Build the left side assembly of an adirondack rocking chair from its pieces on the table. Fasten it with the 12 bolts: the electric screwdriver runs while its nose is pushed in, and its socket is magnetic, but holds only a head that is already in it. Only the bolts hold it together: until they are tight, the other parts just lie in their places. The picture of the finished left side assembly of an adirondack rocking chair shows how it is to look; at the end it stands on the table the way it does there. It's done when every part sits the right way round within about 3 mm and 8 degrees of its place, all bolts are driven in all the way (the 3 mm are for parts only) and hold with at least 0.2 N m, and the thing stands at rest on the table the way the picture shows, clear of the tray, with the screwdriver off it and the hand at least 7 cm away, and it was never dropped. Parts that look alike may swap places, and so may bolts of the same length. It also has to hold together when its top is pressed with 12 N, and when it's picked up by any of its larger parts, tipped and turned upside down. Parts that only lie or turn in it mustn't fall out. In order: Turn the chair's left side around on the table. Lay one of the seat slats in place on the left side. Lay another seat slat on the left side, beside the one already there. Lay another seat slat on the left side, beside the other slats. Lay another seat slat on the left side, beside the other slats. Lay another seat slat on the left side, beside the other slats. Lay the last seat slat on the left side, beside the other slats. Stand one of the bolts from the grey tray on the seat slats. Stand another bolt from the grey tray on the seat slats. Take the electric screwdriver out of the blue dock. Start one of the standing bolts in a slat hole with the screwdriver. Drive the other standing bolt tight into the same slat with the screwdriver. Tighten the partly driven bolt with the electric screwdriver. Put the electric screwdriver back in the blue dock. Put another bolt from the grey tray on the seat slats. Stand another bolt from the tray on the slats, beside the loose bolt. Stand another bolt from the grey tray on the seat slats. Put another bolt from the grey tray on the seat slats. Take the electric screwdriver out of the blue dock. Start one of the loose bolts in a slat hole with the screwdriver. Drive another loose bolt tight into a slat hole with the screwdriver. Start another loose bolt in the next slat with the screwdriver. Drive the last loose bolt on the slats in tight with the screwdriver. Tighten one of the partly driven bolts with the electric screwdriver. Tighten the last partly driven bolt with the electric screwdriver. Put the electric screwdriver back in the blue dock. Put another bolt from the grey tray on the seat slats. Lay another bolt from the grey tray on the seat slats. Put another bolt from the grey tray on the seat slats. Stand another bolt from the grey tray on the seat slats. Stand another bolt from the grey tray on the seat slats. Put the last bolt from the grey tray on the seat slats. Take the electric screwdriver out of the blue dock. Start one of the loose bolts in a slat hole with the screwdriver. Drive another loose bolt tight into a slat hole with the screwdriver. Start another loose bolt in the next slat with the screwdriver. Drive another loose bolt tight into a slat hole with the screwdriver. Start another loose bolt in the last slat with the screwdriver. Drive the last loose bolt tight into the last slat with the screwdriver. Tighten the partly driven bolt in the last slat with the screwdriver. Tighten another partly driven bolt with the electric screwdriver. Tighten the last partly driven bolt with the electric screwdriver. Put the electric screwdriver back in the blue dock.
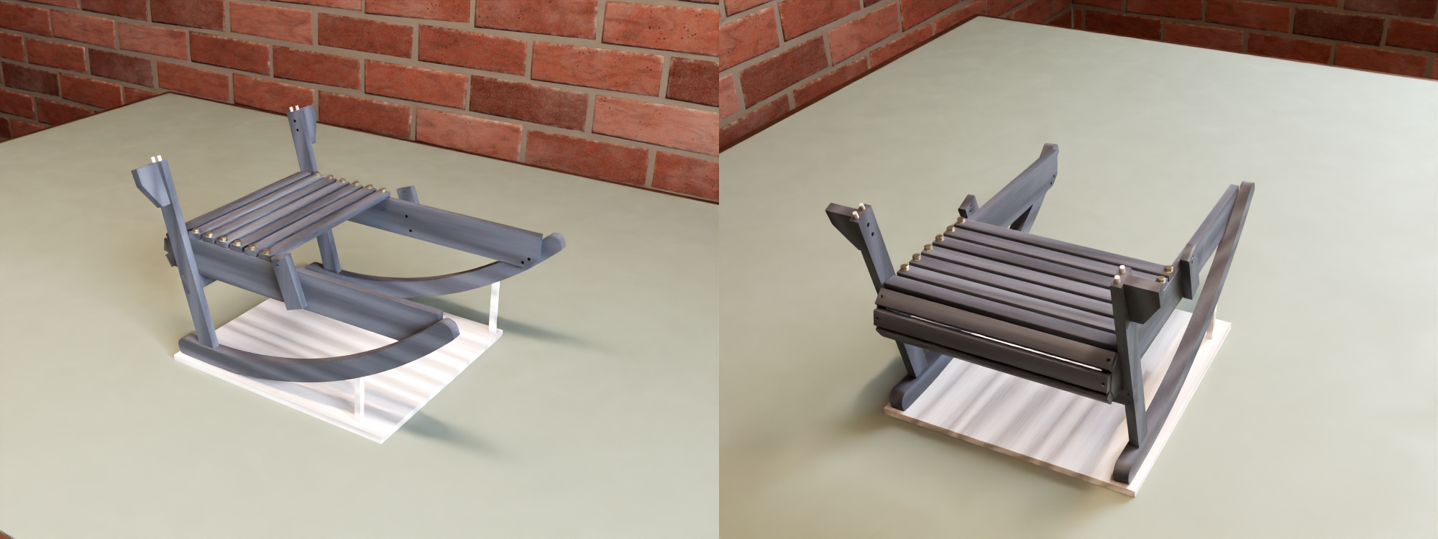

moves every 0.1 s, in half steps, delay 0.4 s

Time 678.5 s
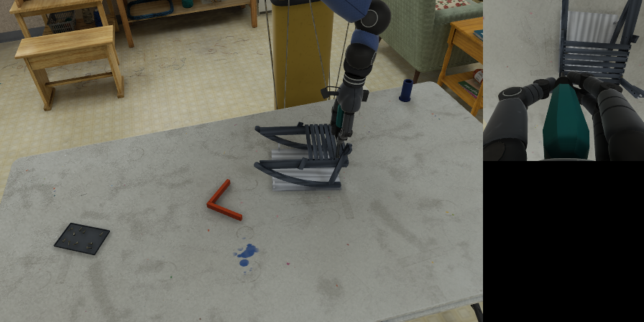C542 R561702504489599501502500600018t500476676i515516677m485518677e504570577

hold
hold
hold
hold
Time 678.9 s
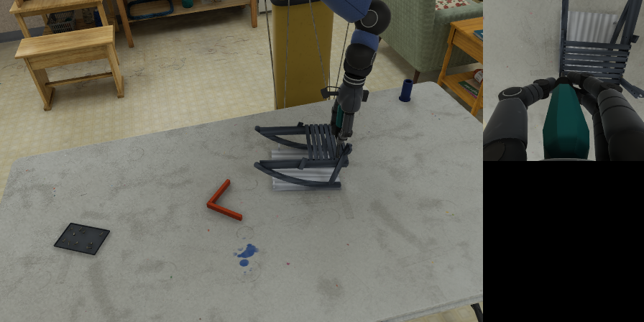C542 R561702504489599501502500600018t500476676i515516677m485518677e504570577

hold
hold
hold
hold
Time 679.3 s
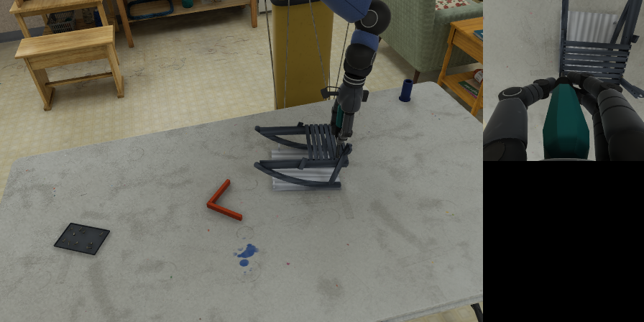C542 R561702504489599501502500600018t500476676i515516677m485518677e503570577

hold
hold
R501502501
hold
